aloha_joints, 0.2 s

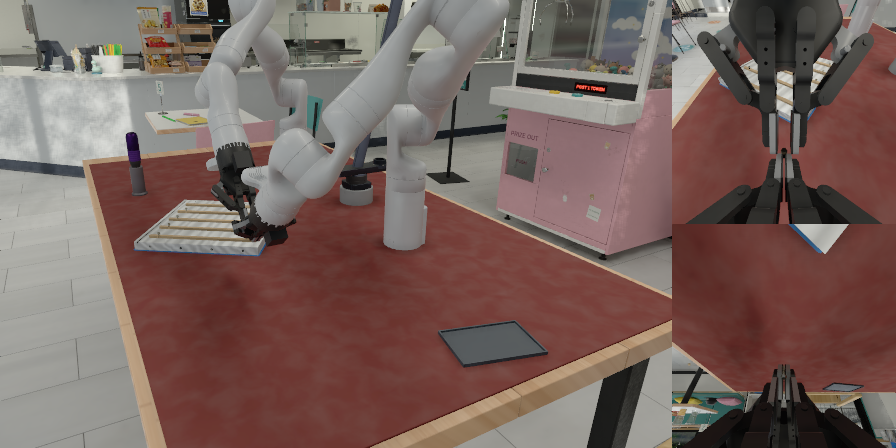R joints 51 51 2 74 -51 33 -101, 436 319 133, 0 64 -77, -100 0 -1, 12. L joints -64 58 -47 103 -7 55 120, 436 358 107, 0 -77 -64, -100 -1 0, 2. Camera 730 1251 489, -44 -82 -36, -88 47 0
[-1.120, 1.008, -0.821, 1.801, -0.124, 0.968, 2.099, 0.02, 0.891, 0.894, 0.031, 1.285, -0.899, 0.577, -1.771, 0.14]

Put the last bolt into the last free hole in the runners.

[-1.120, 1.008, -0.821, 1.801, -0.124, 0.968, 2.099, 0.00, 0.893, 0.905, 0.031, 1.276, -0.900, 0.575, -1.772, 0.14]
